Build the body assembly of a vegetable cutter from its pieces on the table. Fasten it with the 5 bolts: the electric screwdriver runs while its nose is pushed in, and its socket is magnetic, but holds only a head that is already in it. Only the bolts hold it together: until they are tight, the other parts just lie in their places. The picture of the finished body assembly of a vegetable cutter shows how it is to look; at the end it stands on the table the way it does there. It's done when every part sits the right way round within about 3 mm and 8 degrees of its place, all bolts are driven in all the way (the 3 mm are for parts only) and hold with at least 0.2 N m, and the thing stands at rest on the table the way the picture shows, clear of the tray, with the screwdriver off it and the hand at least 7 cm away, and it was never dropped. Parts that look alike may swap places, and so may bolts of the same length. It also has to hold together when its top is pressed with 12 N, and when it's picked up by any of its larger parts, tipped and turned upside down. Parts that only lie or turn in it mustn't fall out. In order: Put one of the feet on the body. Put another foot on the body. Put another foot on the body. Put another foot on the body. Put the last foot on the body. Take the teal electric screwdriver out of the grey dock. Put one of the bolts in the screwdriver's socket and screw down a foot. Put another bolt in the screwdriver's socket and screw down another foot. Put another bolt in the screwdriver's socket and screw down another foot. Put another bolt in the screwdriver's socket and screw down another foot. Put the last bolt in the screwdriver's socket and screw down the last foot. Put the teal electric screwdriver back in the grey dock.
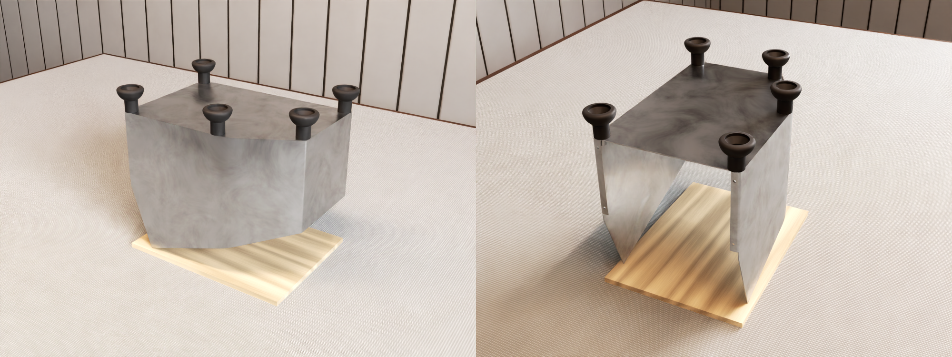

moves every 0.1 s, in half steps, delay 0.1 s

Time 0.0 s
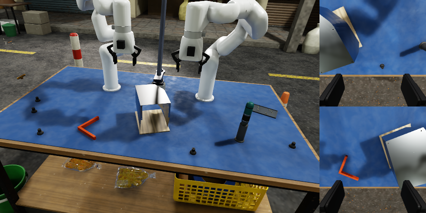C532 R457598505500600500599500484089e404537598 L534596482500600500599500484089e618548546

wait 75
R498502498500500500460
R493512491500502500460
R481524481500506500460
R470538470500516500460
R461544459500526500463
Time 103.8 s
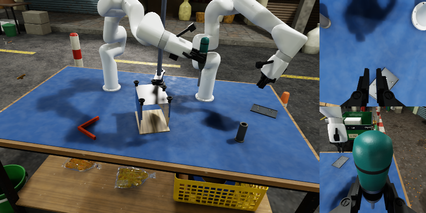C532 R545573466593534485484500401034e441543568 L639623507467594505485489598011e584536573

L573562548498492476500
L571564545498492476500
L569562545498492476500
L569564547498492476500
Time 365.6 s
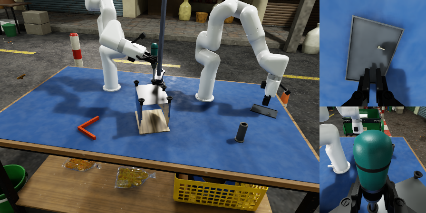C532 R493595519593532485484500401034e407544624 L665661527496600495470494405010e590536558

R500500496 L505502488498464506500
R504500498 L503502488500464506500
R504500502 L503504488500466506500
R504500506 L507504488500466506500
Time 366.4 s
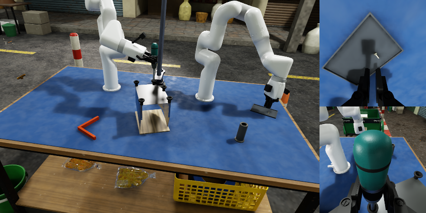C532 R493595519594532485484500401034e407544624 L667663522491599490525493403010e598537563

R500506500 L503506488499466508500
R500510500 L505504490501466508500
R500514500 L505506490501466508500
L505508492501464508500
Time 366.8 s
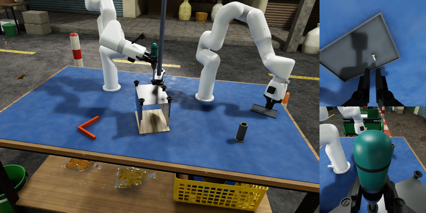C532 R493596518594532485484500401034e408544624 L668664519488599488550495413010e602538563

L502510494502470506500
L502508496500478504500
L502508498500484504500
L502508500500490502500
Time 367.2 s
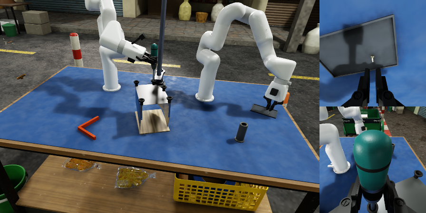C532 R493596518594532485484500401034e408543623 L669665518486598486568499427010e605539565

L500508498
hold
L500506500
hold
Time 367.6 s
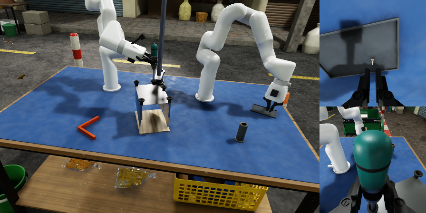C532 R493596518594532485484500401034e408543623 L669667518486598485571499430010e607540565

hold
hold
hold
hold
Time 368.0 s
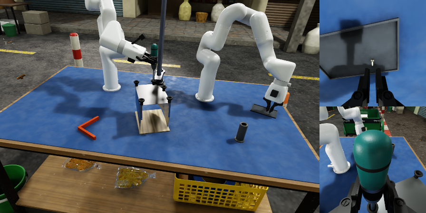C532 R493596518594532485484500401034e408543623 L669668518486598485571499430010e607540566

hold
hold
hold
hold
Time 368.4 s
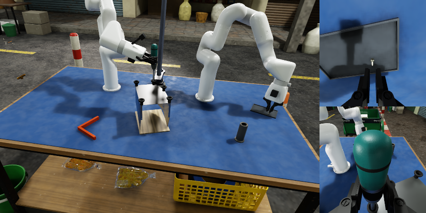C532 R493596518594532485484500401034e408543623 L669668518486598485571499430010e607540566

hold
hold
hold
hold
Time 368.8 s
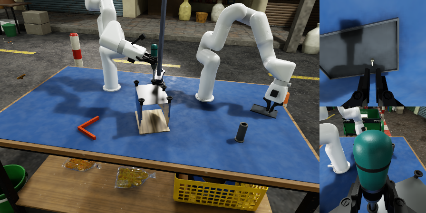C532 R493596518594532485484500401034e408543623 L669668518486598485571499430010e607540566

hold
hold
hold
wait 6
R500508502 L500508502
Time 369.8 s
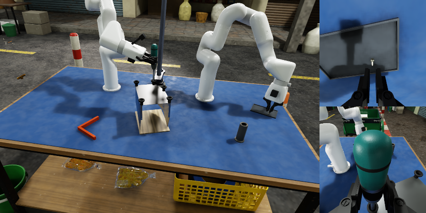C532 R493596518594532485484500401034e408543623 L669668518486598485571499430010e607540566

R500510502 L500514502
L498516500
R500510502 L500512498
L500510500
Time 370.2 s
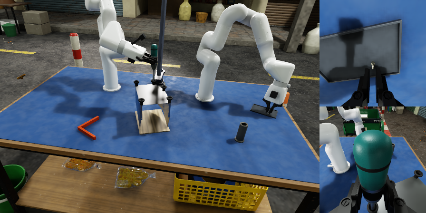C532 R493597518594532485484500401034e408543623 L669670518486598485571499430010e609541566

L500508502
R502510500 L500506500
L500506500
hold
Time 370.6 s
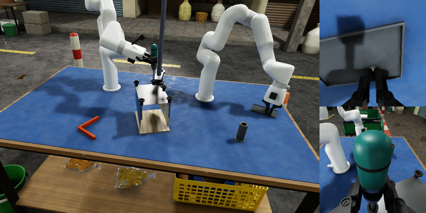C532 R493597518594532485484500401034e408543623 L669672518486598485571499430010e611542567

L500506500
L500506498500500500490
hold
R502510502
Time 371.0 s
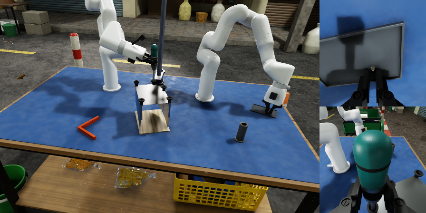C532 R493597518594532485484500401034e408543623 L669672518486598486571500430010e611542567

hold
hold
L500500500
hold
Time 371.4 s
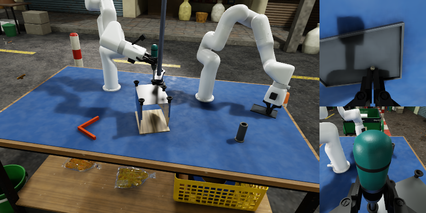C532 R493597518593532485484500401034e408543623 L669672518486598486571500430002e611542567

L498506500
hold
hold
hold
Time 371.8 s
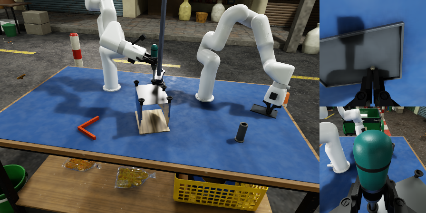C532 R493597518593532485484500401034e408543623 L669672518487598486571499430002e611542567

hold
hold
hold
R500510502
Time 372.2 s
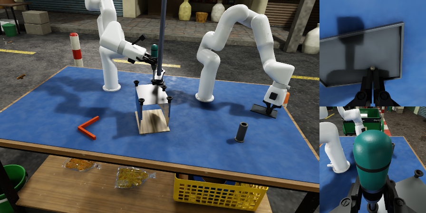C532 R493597518593532485484500401034e408543623 L669672518487598486571499430002e611542567

hold
R500510500
hold
hold
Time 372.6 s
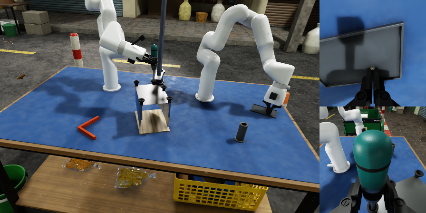C532 R493597518594532485484500401034e408543623 L669672518487598486571499430002e611542567

hold
hold
R502510500
hold
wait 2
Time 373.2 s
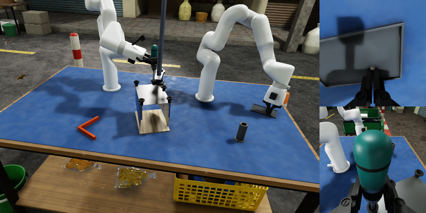C532 R493598518593532485484500401034e408543623 L669672518487598486571499430002e611542567

hold
R502508502
R500504502
R500500502
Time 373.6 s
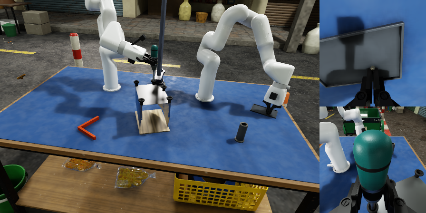C532 R493598518593532485484500401034e408543623 L669672518487598486571499430002e611542567

R500500502
R500498502
hold
hold
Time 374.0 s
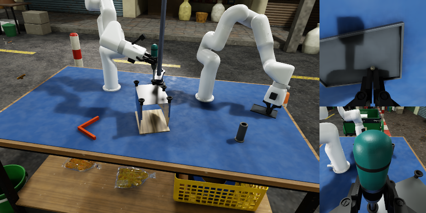C532 R493597518594532485484500401034e408543623 L669672518487598486571499430002e611542567

hold
hold
hold
hold
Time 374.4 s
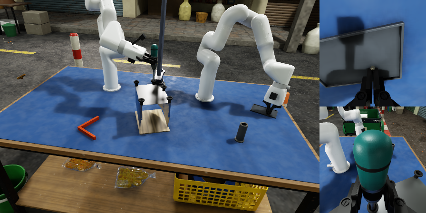C532 R493597519594532485484500401034e408544624 L669672518487598486571499430002e611542567

hold
hold
hold
hold
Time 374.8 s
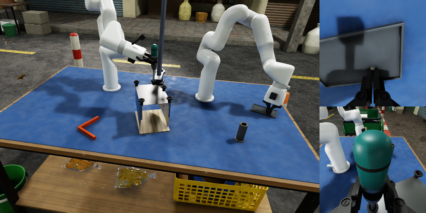C532 R493597519594532485484499401034e408544624 L669672518487598486571499430002e611542567

hold
L498504500
R500494500 L500496500504500496500
R500488500 L500490500511500491500
R500482500 L504492502517500485500
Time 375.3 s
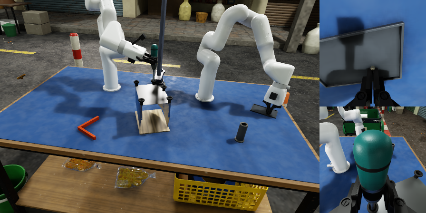C532 R493597519594532485484500401034e408544624 L669672518487598487571500430002e611542566

R500476500 L504500502517500483500
R500480500 L500508502513500487500
R500486498 L500510500507500492500
R500480498 L500510500
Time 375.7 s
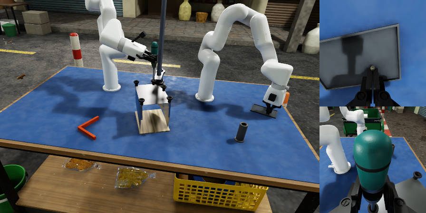C532 R493594519593533485484500401034e407544625 L670671518498600498571500430002e608540563

R500474498 L498508500
R504466494 L498510500500500500500
R513458489
R524452476
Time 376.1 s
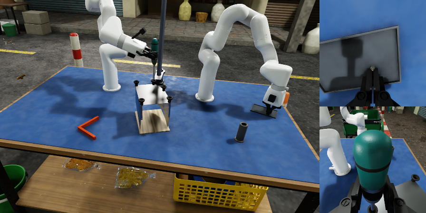C532 R493589518593532485484500401034e407545626 L670672518500600499571500430002e609541562

R535454464 L498508500
R543460455
R554458446
R559462436
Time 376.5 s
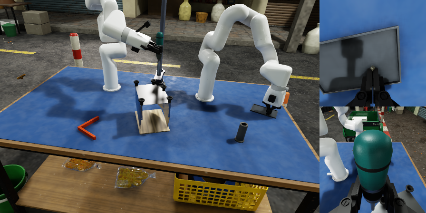C532 R501579511593532485484500401034e410541618 L670672518500600499571500430002e609541562

R565462431
R568468429
R572472427
R570478427
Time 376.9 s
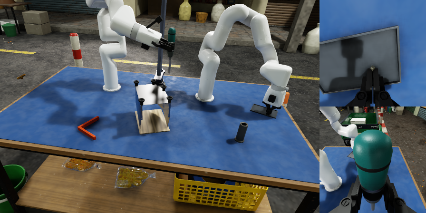C532 R515571496593533486485500401034e417536600 L670672518500600499571500430002e609541562

R569480431
R571484429
R573492431
R565502437
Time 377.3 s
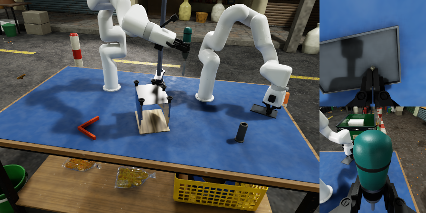C532 R530567480593533486485500401034e425536580 L670672518500600499571500430002e609541562

R558510446
R543516459
R526518476
R511512489
